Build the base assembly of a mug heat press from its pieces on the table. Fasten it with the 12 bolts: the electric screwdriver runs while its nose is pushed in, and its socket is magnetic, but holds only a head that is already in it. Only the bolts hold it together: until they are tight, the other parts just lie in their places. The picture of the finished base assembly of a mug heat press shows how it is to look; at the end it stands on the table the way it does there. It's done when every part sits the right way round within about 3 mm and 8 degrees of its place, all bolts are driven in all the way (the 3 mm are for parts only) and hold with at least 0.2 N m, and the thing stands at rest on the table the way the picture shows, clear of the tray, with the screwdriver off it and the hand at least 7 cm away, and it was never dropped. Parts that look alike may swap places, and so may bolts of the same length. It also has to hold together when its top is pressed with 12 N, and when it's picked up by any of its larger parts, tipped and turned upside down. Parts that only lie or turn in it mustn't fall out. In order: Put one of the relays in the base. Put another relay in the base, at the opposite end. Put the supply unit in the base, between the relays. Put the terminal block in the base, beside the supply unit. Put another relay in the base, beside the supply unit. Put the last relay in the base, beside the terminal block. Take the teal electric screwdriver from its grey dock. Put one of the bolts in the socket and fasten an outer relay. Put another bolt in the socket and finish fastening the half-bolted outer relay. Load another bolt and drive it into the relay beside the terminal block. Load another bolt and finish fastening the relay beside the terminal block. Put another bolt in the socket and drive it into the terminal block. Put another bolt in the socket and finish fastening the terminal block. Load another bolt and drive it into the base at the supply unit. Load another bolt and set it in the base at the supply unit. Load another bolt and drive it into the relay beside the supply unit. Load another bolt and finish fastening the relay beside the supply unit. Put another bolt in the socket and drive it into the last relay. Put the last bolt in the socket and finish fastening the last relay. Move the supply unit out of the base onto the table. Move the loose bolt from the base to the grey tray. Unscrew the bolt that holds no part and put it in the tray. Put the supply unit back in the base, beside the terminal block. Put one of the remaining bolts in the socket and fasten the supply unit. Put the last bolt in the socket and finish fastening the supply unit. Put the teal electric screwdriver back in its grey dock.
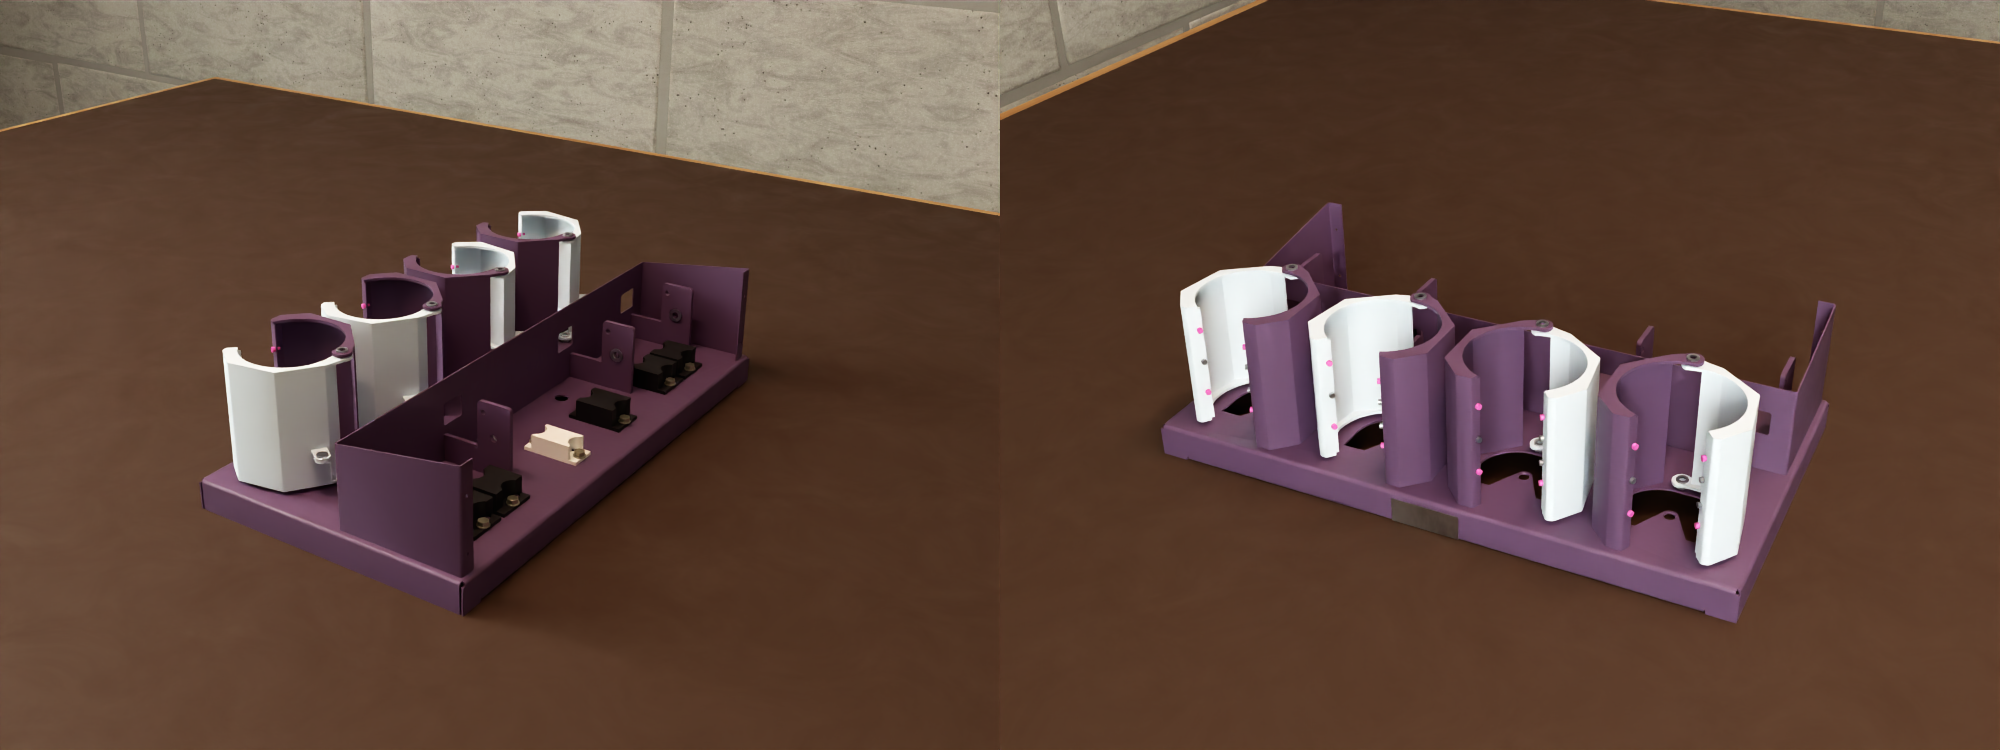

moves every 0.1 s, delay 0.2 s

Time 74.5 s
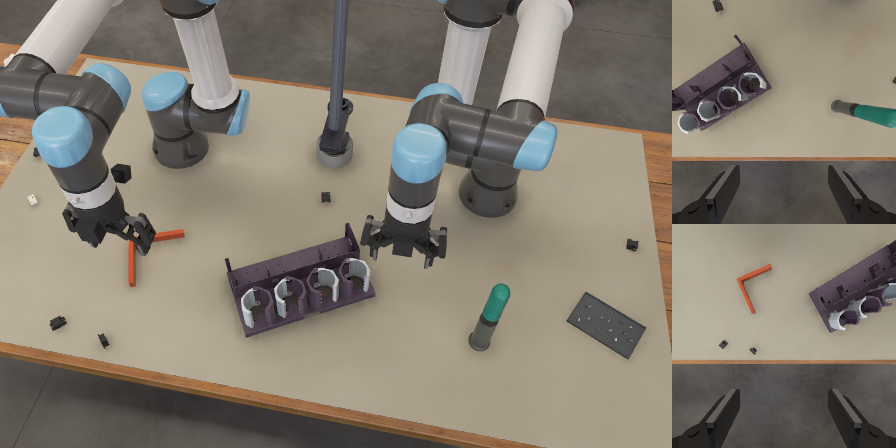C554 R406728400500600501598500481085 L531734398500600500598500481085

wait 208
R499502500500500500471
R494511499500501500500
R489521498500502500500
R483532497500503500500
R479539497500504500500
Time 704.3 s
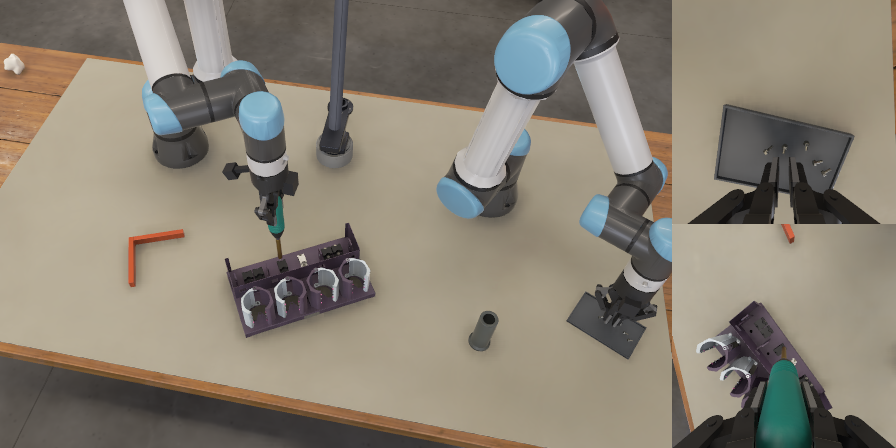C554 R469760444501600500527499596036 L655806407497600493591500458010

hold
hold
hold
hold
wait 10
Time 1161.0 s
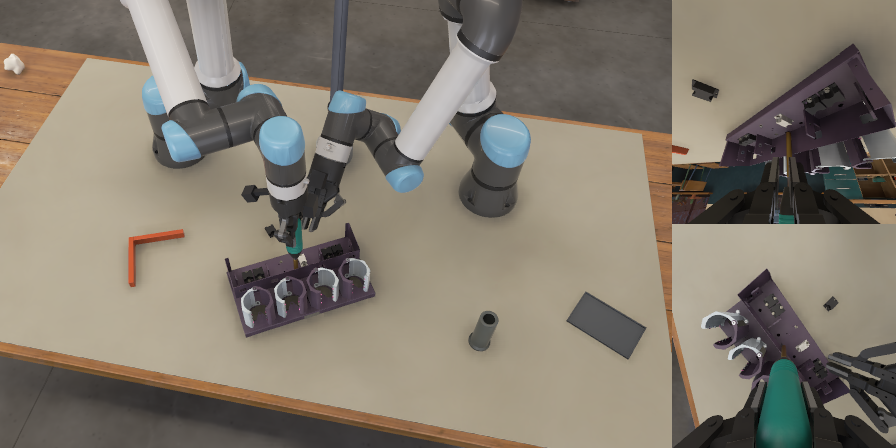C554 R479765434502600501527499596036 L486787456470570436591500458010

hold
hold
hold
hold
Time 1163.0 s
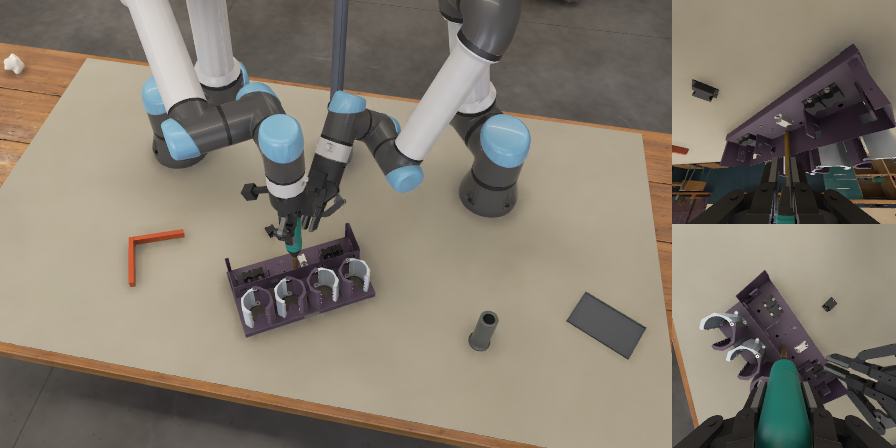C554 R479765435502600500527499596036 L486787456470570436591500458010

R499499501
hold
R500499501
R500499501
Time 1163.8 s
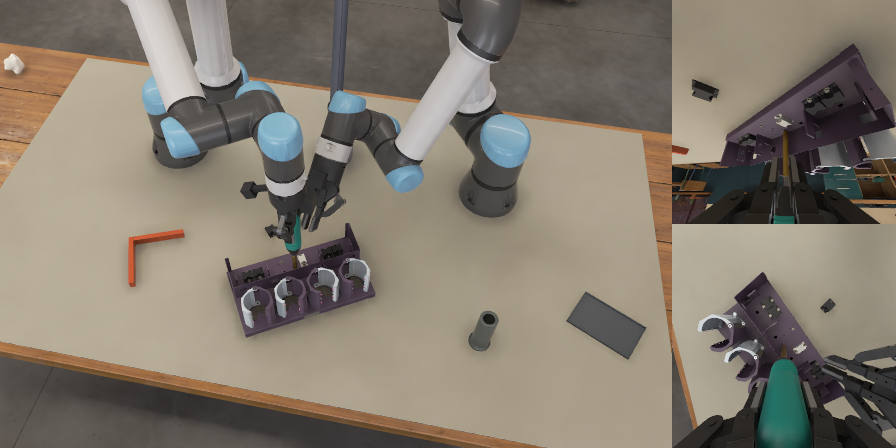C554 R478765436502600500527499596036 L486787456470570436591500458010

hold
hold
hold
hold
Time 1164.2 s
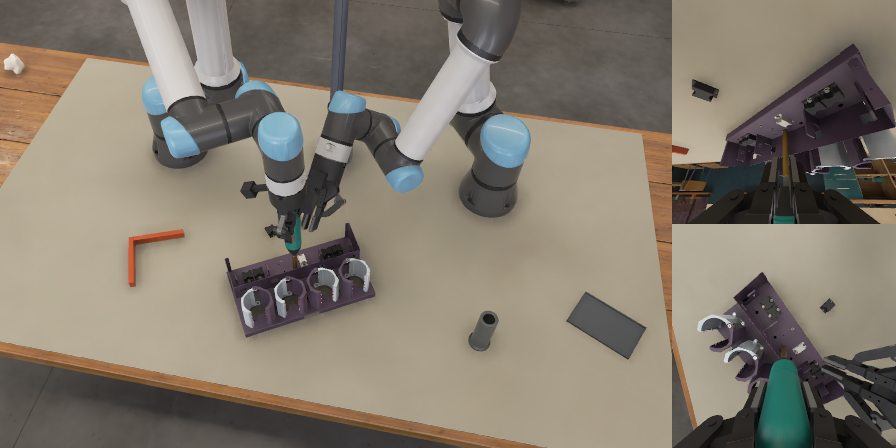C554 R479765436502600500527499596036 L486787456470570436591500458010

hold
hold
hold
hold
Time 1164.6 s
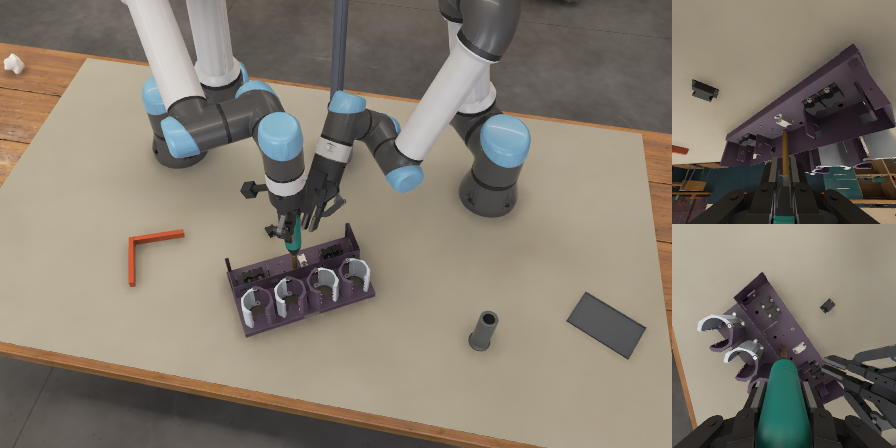C554 R479765436502600500527499596036 L486787456470570436591500458010

hold
hold
hold
hold
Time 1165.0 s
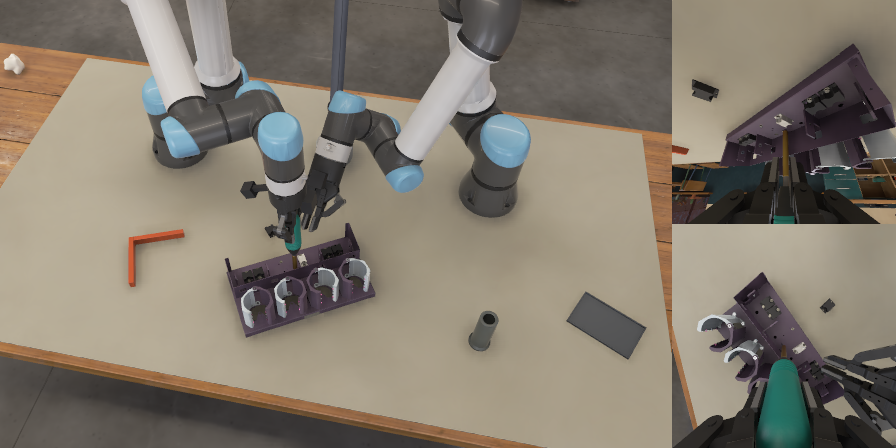C554 R479765436502600500527499596036 L486787456470570436591500458010

hold
hold
hold
hold
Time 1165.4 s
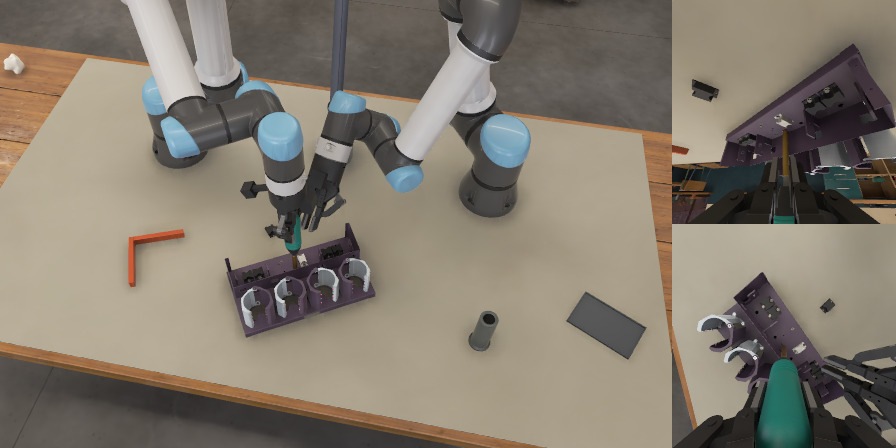C554 R479765436502600500527499596036 L486787456470570436591500458010

hold
hold
hold
hold
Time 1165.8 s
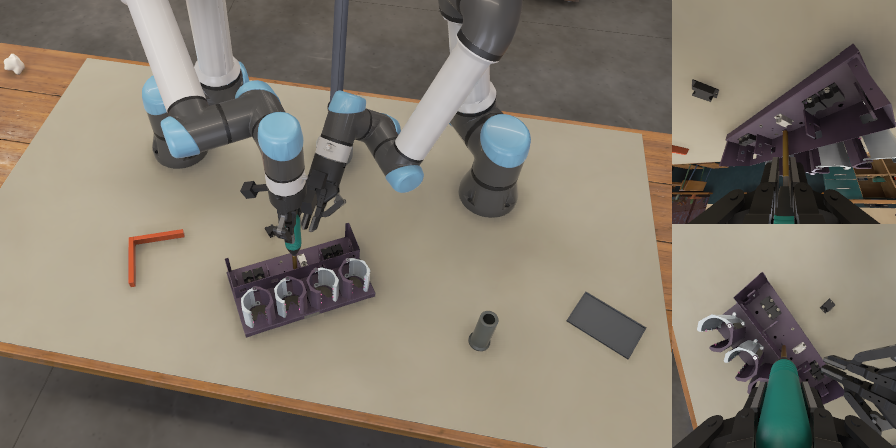C554 R479765436502600500527499596036 L486787456470570436591500458010

hold
hold
hold
hold
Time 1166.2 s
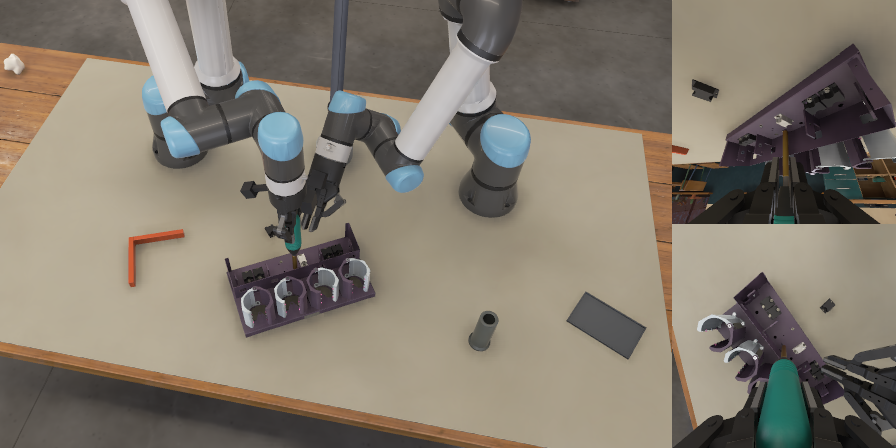C554 R479765436502600500527499596036 L486787456470570436591500458010

hold
hold
hold
hold
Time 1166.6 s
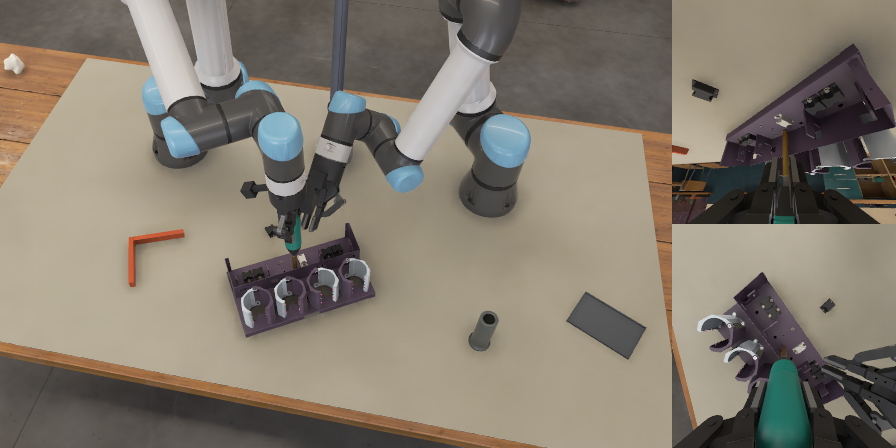C554 R479765436502600500527499596036 L486787456470570436591500458010

hold
hold
hold
hold
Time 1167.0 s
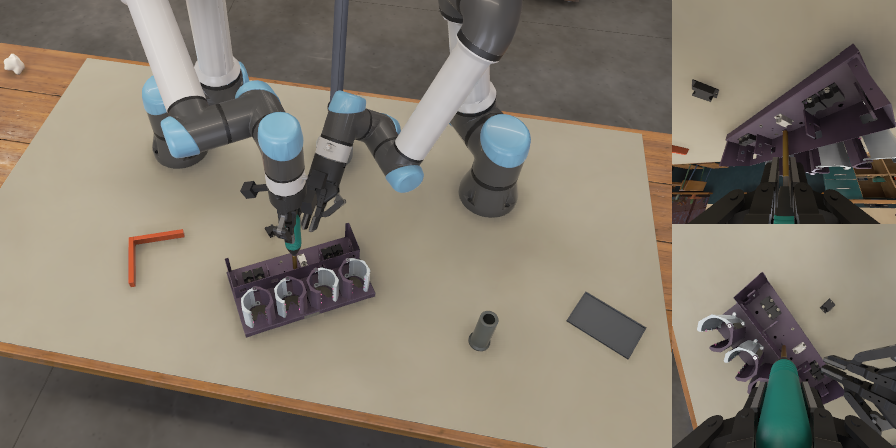C554 R479765436502600500527499596036 L486787456470570436591500458010

hold
hold
hold
hold
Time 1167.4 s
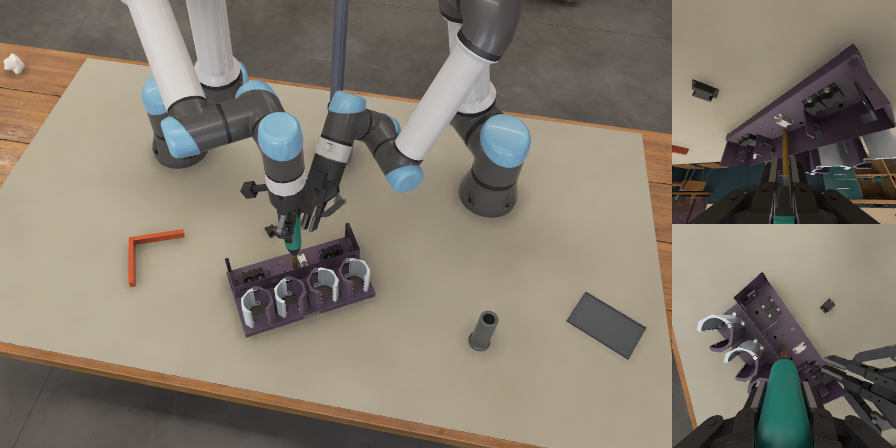C554 R479765436502600500527499596036 L486787456470570436591500458010

hold
hold
hold
hold
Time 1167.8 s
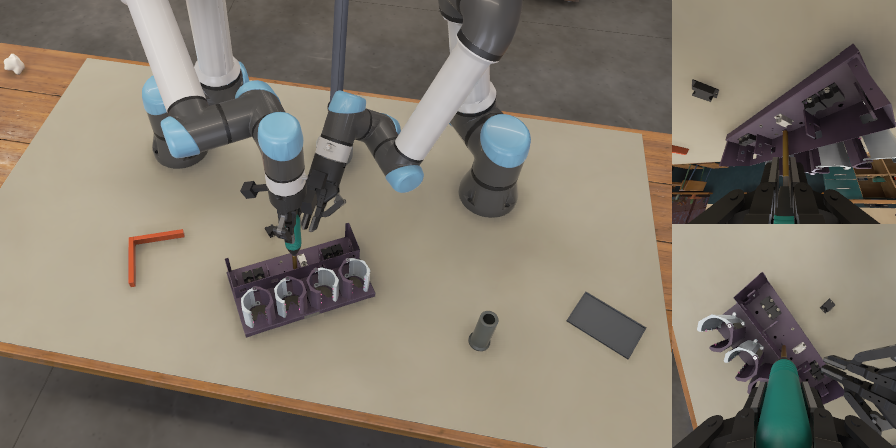C554 R479765436502600500527499596036 L486787456470570436591500458010

hold
hold
hold
hold
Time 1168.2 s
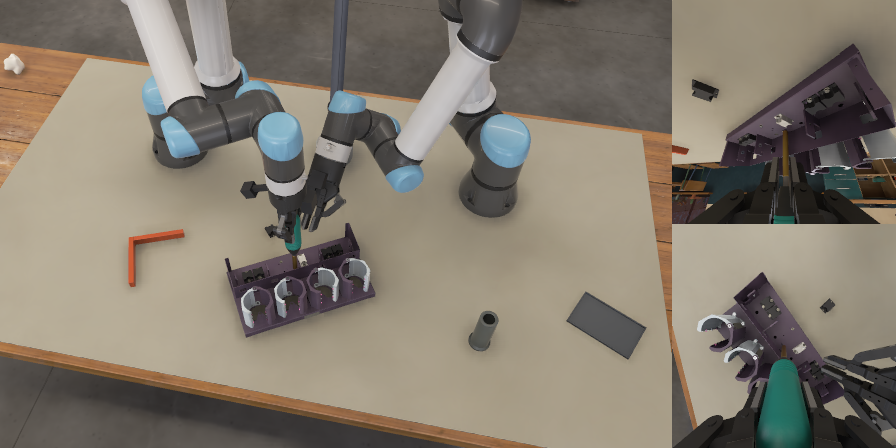C554 R479765436502600500527499596036 L486787456470570436591500458010

hold
hold
hold
hold
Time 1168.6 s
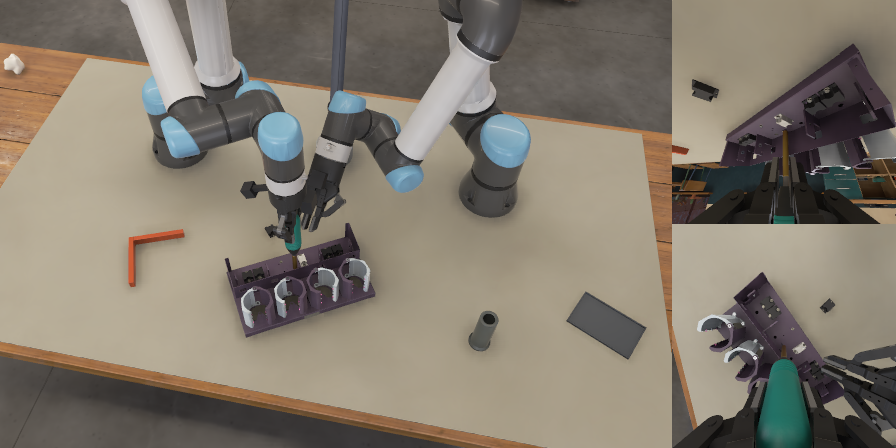C554 R479765436502600500527499596036 L486787456470570436591500458010

hold
hold
hold
hold
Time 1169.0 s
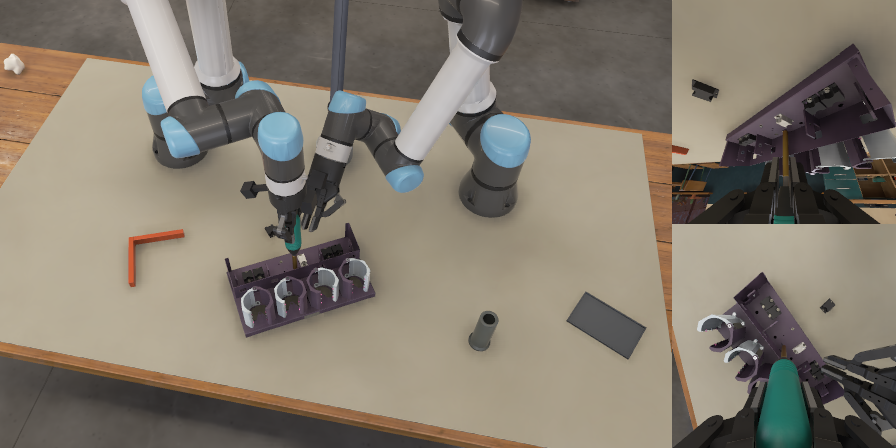C554 R479765436502600500527499596036 L486787456470570436591500458010

hold
hold
hold
R499499501
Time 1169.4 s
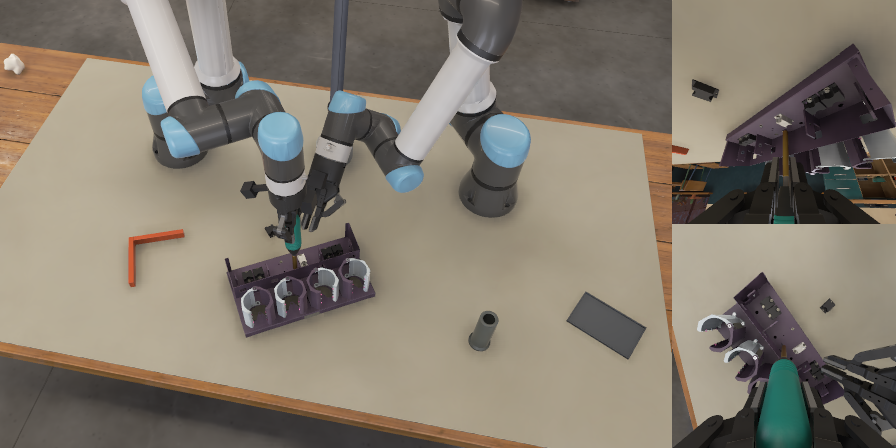C554 R479765436502600500527499596036 L486787456470570436591500458010

R499499502
R500499502
R500499502
R499499503
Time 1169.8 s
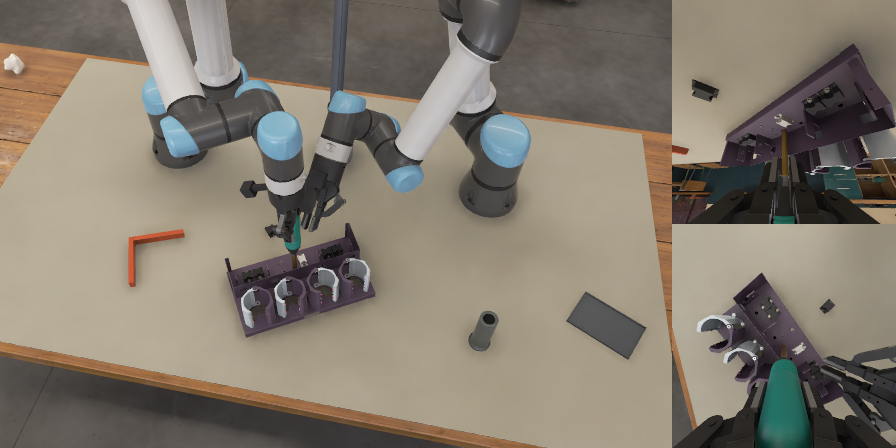C554 R478765437502600500527499596036 L486787456470570436591500458010

R499499503
R500499503
R500499503
R500499503
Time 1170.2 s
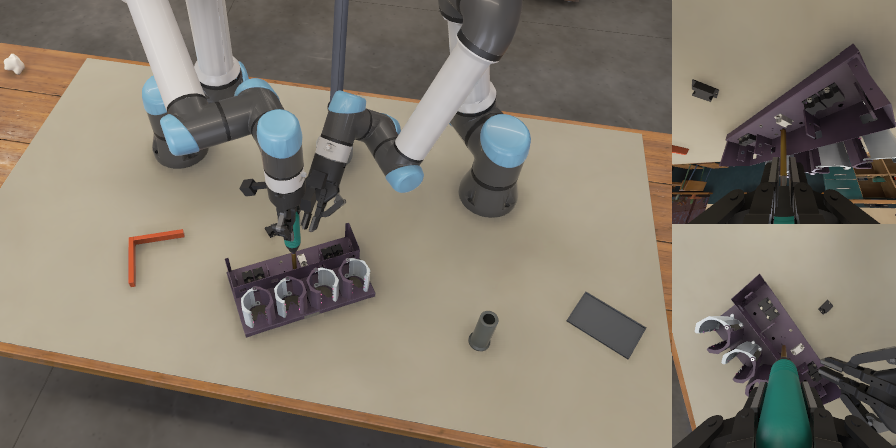C554 R478765438502600500527499596036 L486787456470570436591500458010

R500499503
R500499503
R500499503
R500499503
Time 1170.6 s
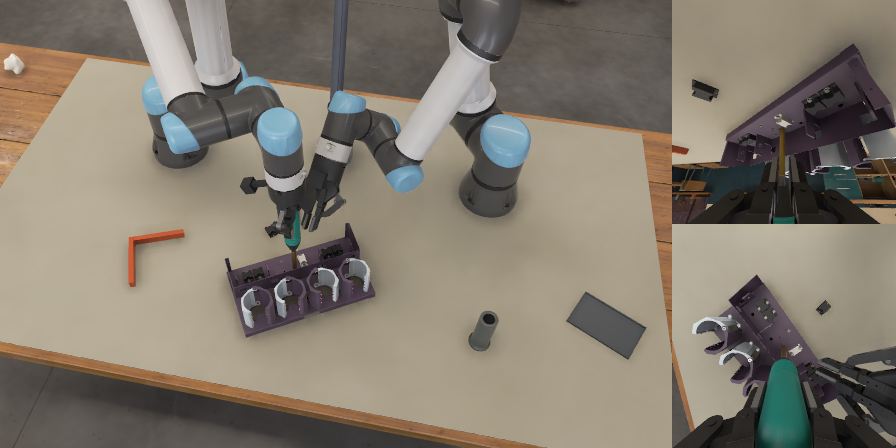C554 R478765439502600500527499596036 L486787456470570436591500458010

R499499503
R499499503
R500499503
R500499503
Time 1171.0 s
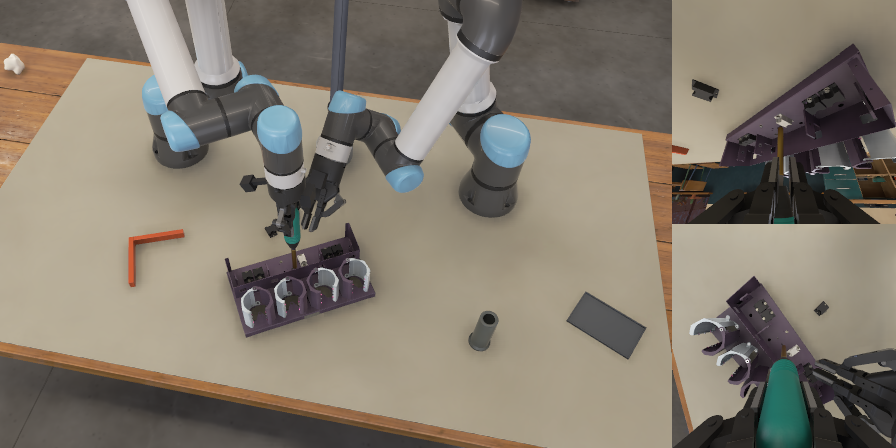C554 R478765440502600500527499596036 L486787456470570436591500458010

R500499503
R500499502
R500499503
R499499503
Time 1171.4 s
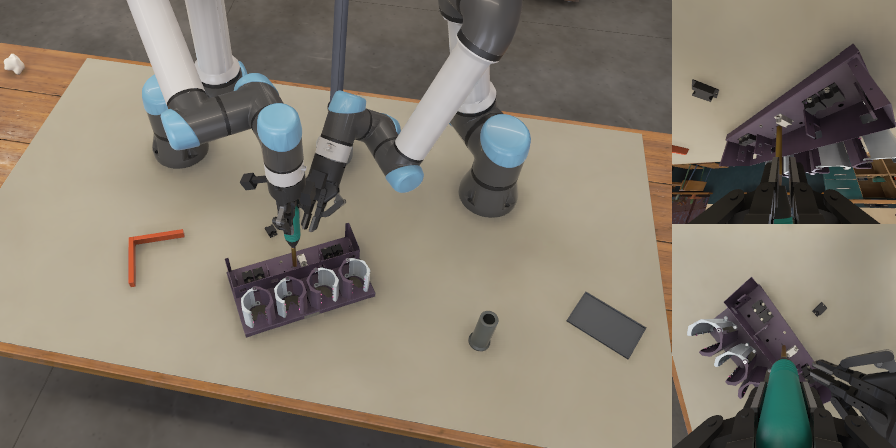C554 R478765442502600500527499596036 L486787456470570436591500458010

R499499503
R499499503
R500499503
R500499503
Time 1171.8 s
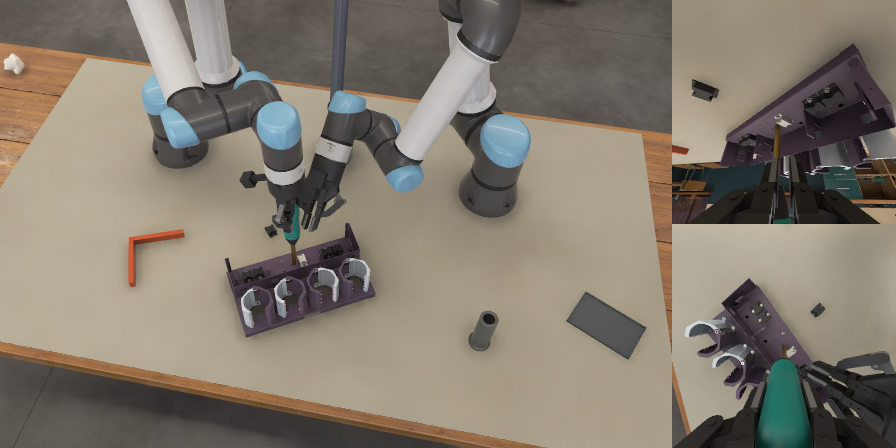C554 R478765443502600500527499596036 L486787456470570436591500458010

hold
R499499502
hold
R500499501
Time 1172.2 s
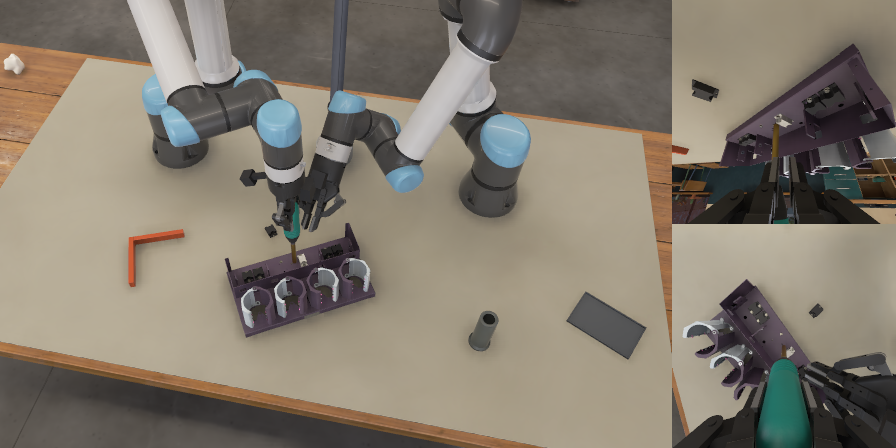C554 R477765444502600500527499596036 L486787456470570436591500458010

hold
hold
hold
hold
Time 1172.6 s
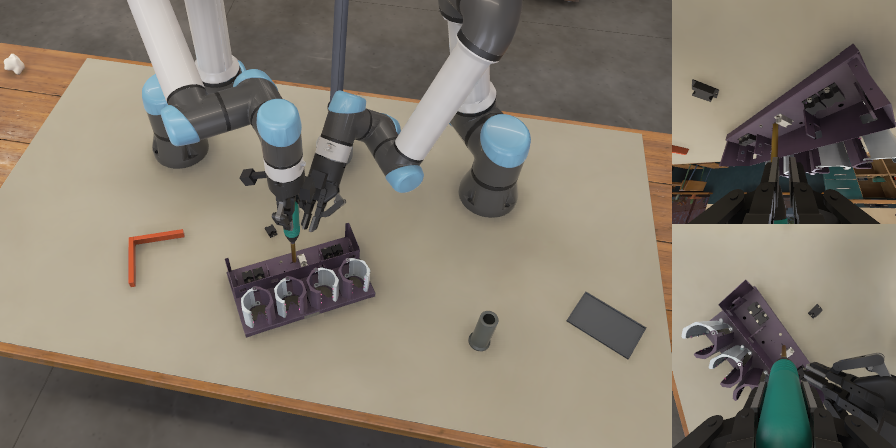C554 R477765444502600500527499596036 L486787456470570436591500458010

hold
hold
hold
hold
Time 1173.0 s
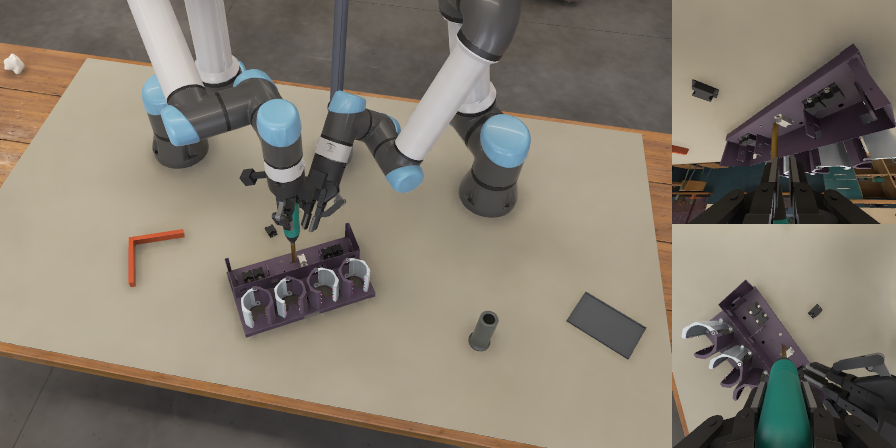C554 R477765444502600500527499596036 L486787456470570436591500458010

hold
R500498500
hold
R500498500
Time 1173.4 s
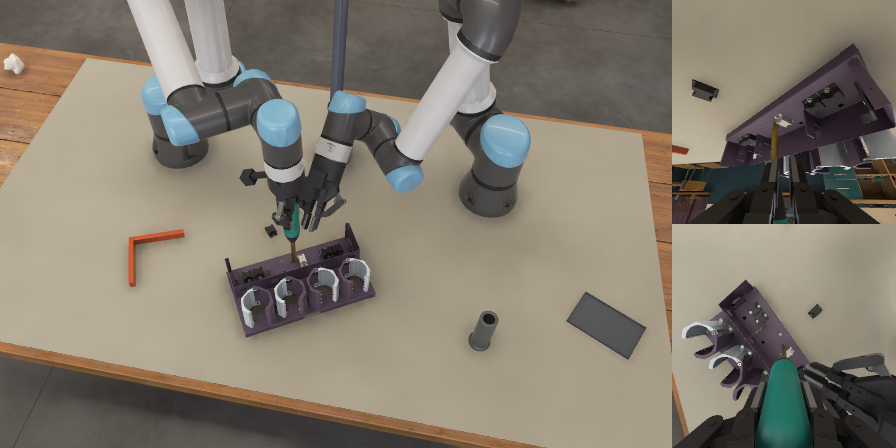C554 R477765444502600500527499596036 L486787456470570436591500458010

R500497500
hold
R500497500
R500497500
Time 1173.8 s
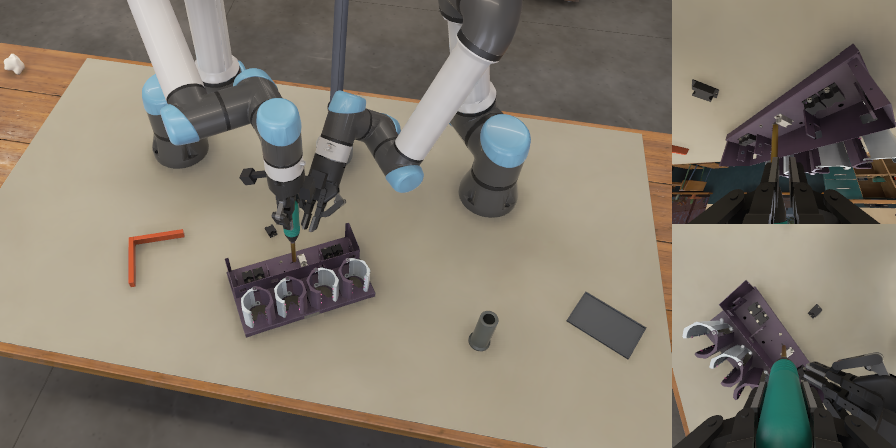C554 R477764444502600500527499596036 L486787456470570436591500458010

R500496500
R500496500
R500495500
R502493499
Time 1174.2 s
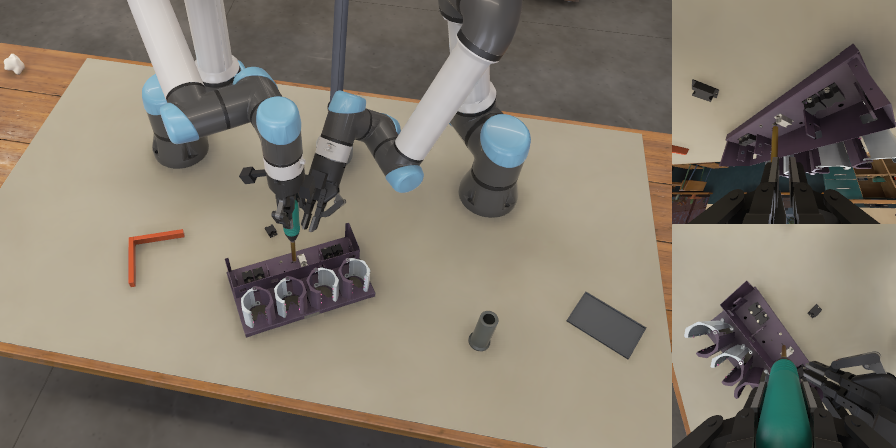C554 R477763444502600500527499596036 L486787456470570436591500458010

R504492498
R505492497
R505493497
R504495497
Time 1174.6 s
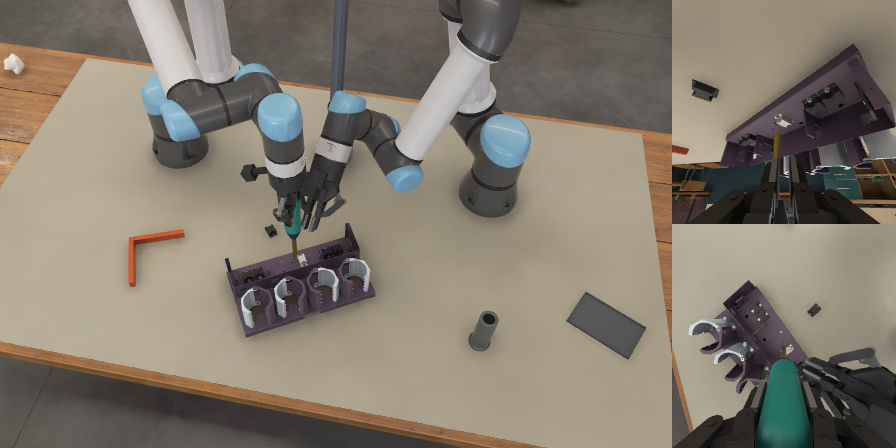C554 R479760444502600500527499596036 L486787456470570436591500458010

R502497498
hold
hold
hold
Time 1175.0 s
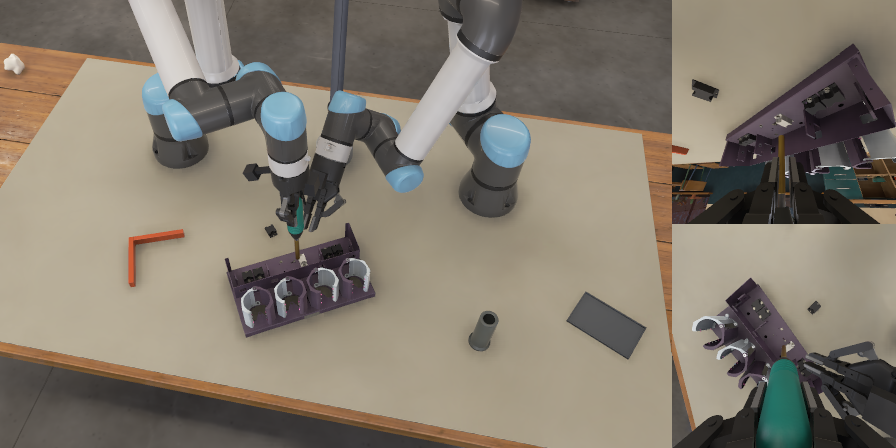C554 R480759443502600500527499596036 L486787456470570436591500458010

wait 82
R498499500
R492499501
R485500502
R480501503
R481501503
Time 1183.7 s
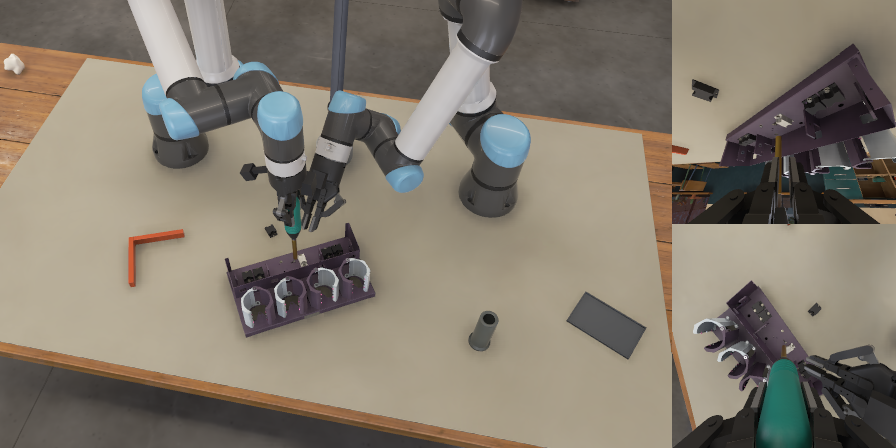C554 R477759443502600500527499596036 L486787456470570436591500458010

R485503503
R490505502
R495506501
R499506500
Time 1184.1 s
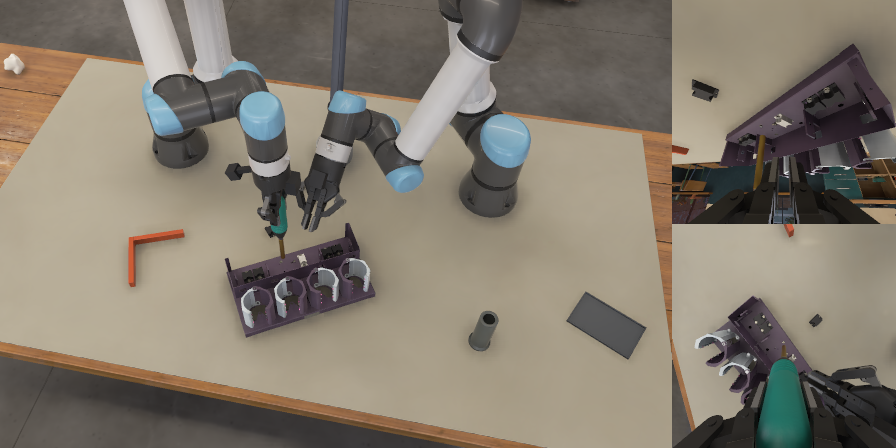C554 R470761444502600500527499596036 L486787456470570436591500458010

hold
hold
hold
hold
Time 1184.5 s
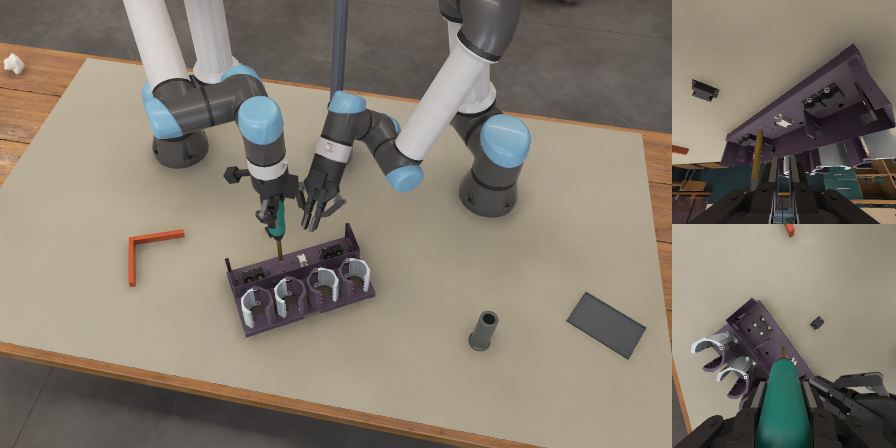C554 R469763444502600500527499596036 L486787456470570436591500458010

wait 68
R499500500
R499501500
R499502500
R500502499
R500501499
R500500500
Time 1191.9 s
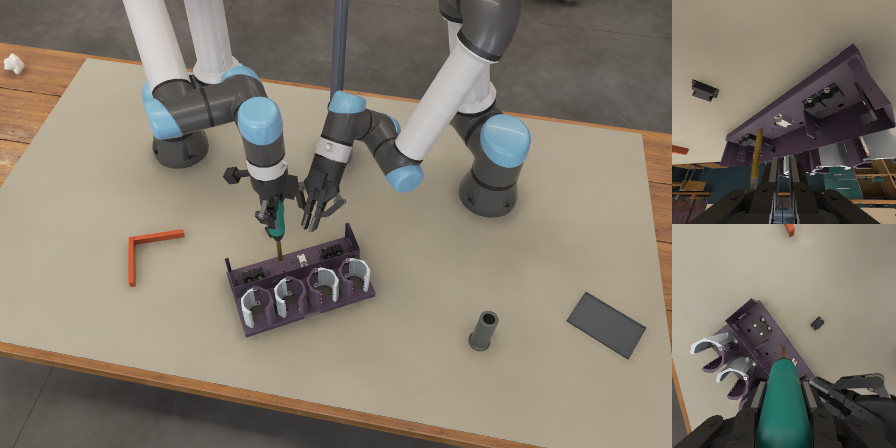C554 R469764444502600500527499596036 L486787456470570436591500458010

R500500500
R500500500
R500500500
R500500500
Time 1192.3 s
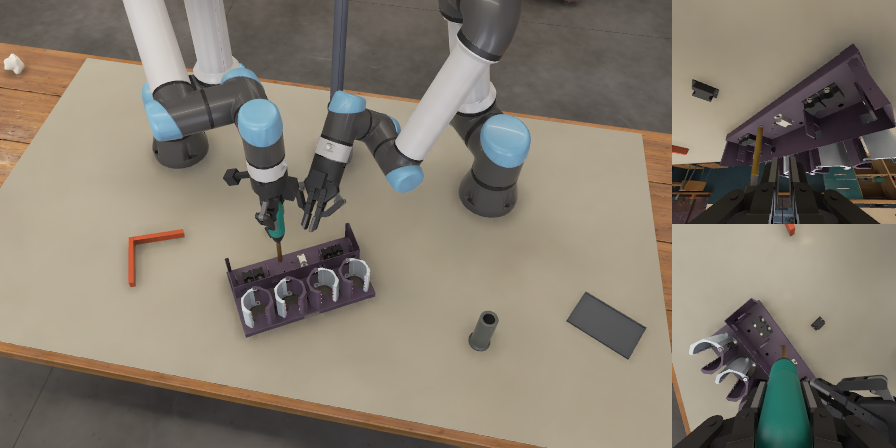C554 R469765444502600500527499596036 L486787456470570436591500458010

R500500500
R500500500
hold
R500500500
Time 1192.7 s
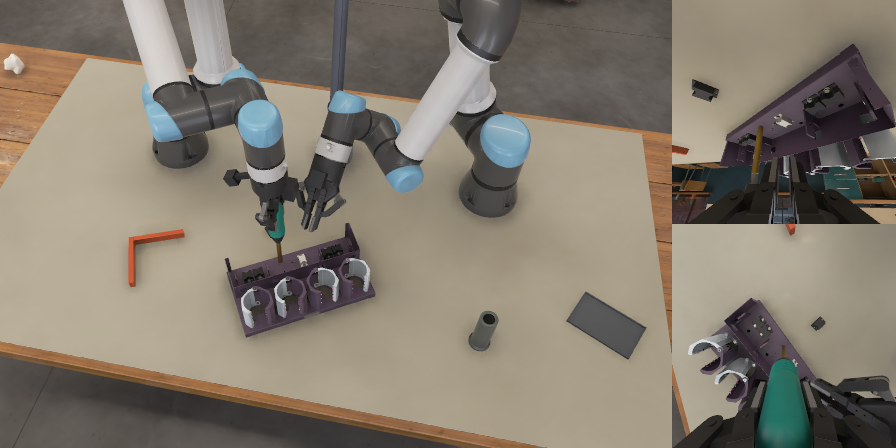C554 R469765444502600500527499596036 L486787456470570436591500458010

hold
R500499500
hold
hold
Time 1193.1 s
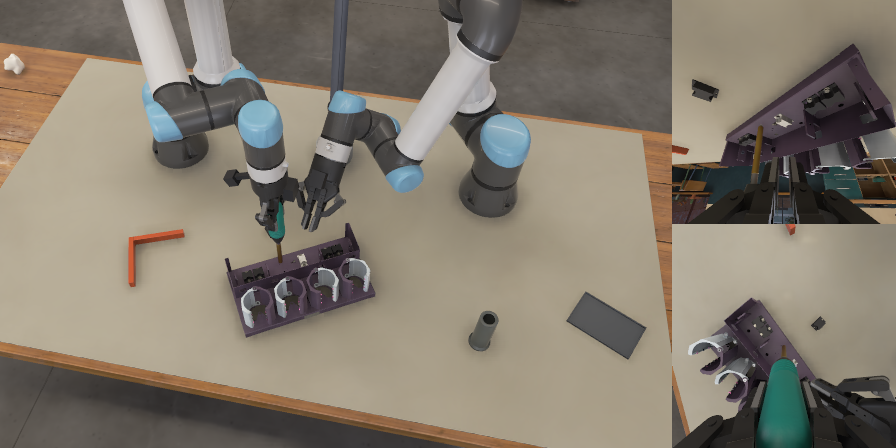C554 R469765444502600500527499596036 L486787456470570436591500458010

hold
hold
hold
hold
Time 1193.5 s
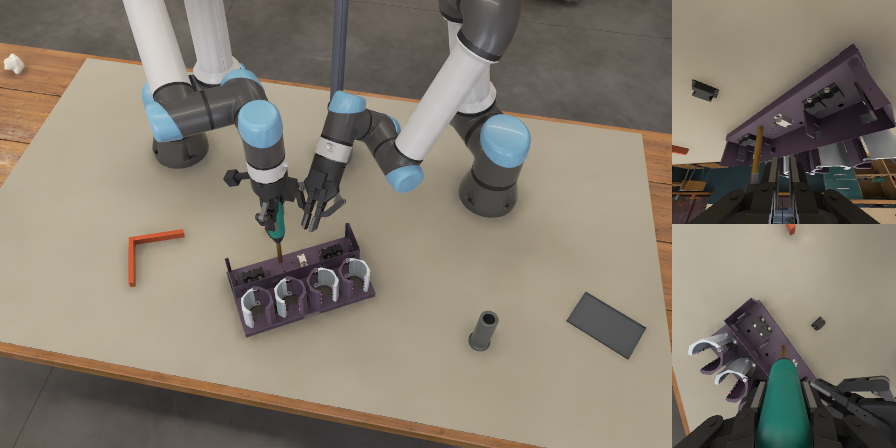C554 R469765444502600500527499596036 L486787456470570436591500458010

hold
hold
hold
hold
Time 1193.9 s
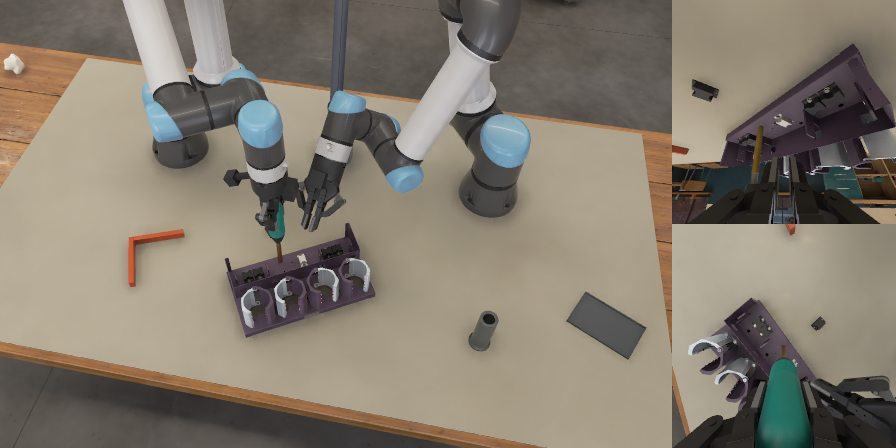C554 R469765444502600500527499596036 L486787456470570436591500458010

hold
hold
hold
hold
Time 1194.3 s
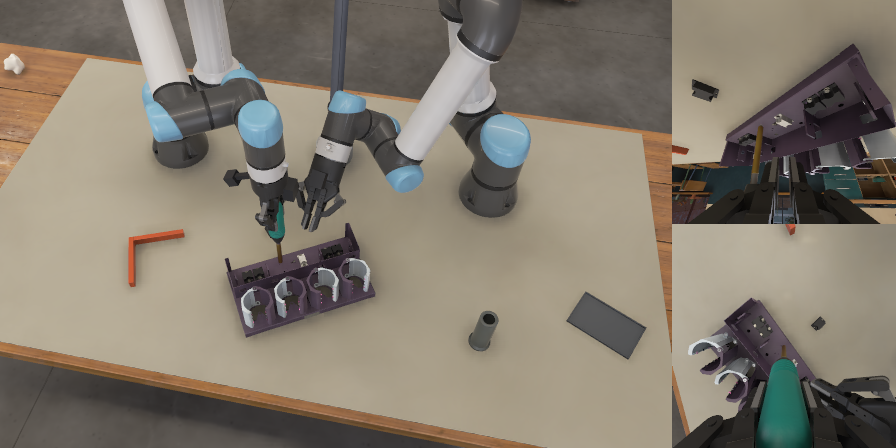C554 R469765444502600500527499596036 L486787456470570436591500458010

hold
hold
hold
hold
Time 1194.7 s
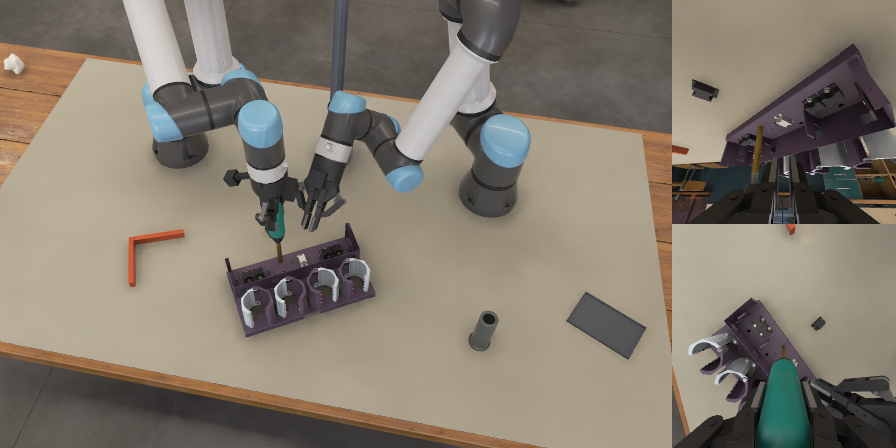C554 R469765444502600500527499596036 L486787456470570436591500458010

hold
hold
hold
hold
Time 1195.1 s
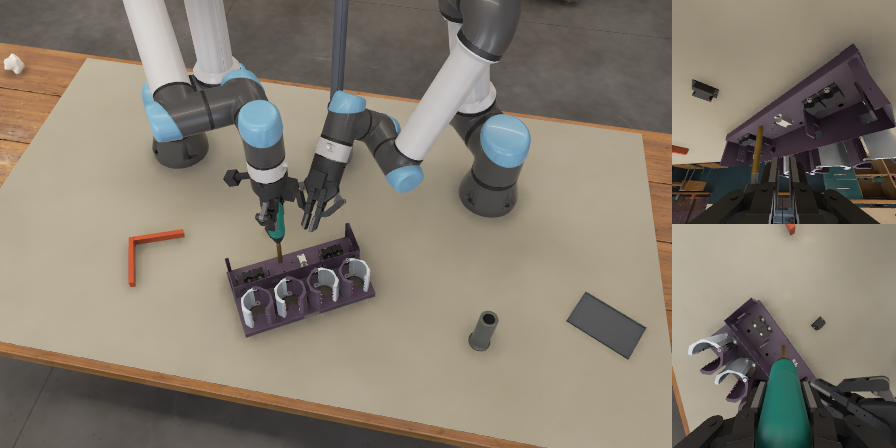C554 R469765444502600500527499596036 L486787456470570436591500458010

hold
hold
hold
hold
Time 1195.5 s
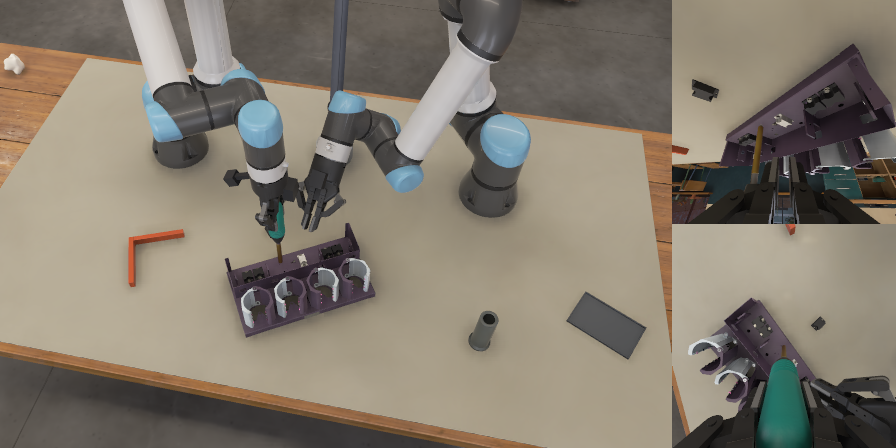C554 R469765444502600500527499596036 L486787456470570436591500458010

hold
hold
hold
hold
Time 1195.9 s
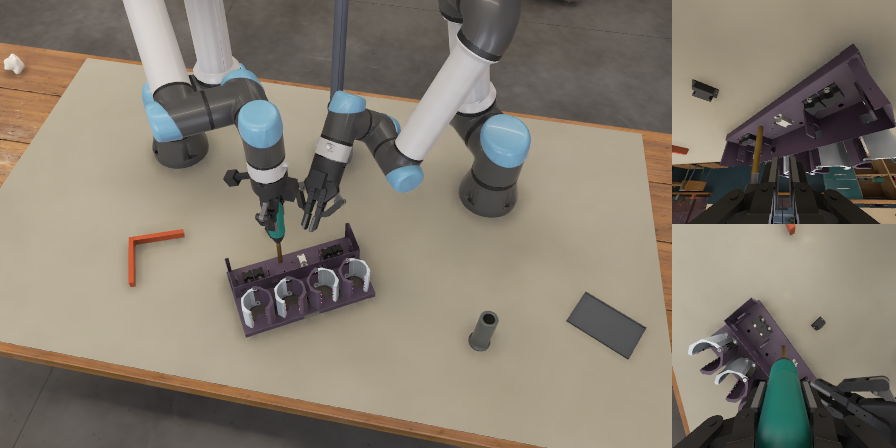C554 R469765444502600500527499596036 L486787456470570436591500458010

hold
hold
hold
hold
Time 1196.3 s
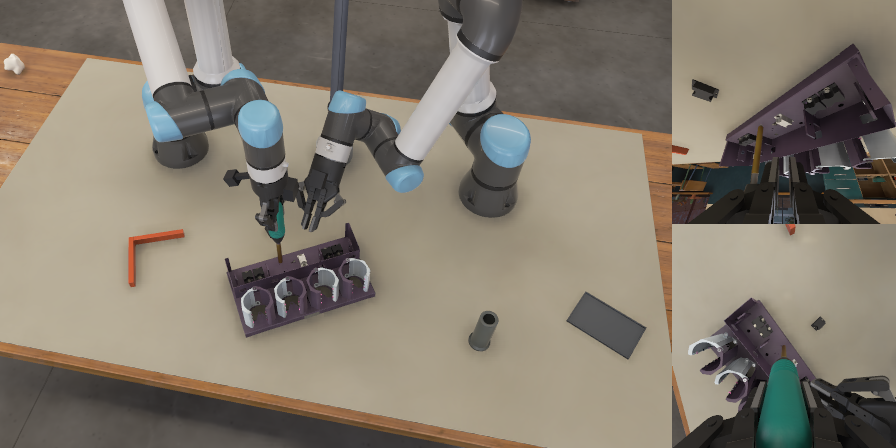C554 R469765444502600500527499596036 L486787456470570436591500458010

hold
hold
hold
hold
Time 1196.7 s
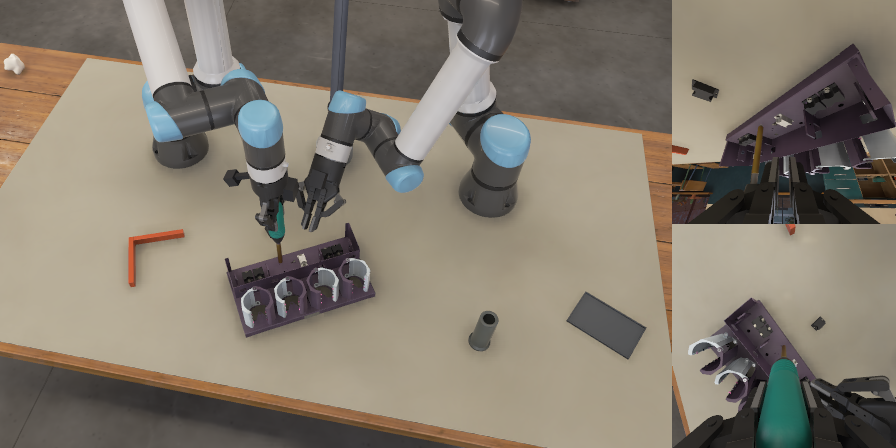C554 R469765444502600500527499596036 L486787456470570436591500458010

hold
hold
hold
hold
